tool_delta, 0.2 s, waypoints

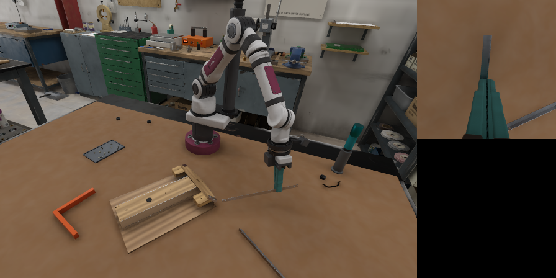R 247 505 492, 15 98 -12, 15 -14 -98, 0. Camera 599, 2 55 83, 100 -4 0

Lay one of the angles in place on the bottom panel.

R477491487492509489500
